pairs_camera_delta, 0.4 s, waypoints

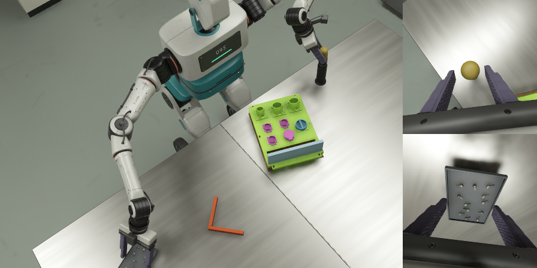R -238 459 1683, -14 83 54, 85 38 -36, 96. L 479 -320 1868, 54 40 74, 9 85 -52, 62. Base. Camera 1663, -14 -52 -85

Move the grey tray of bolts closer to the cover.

R: position x=+80 y=-130 z=+60 rotation rx=+1.5 ry=+5.7 rz=+9.1 grip=-12 | L: position x=+0 y=-1 z=+1 rotation rx=-0.1 ry=+0.0 rz=+0.0 | base forward=+0 left=+0 turn_left=+0.0
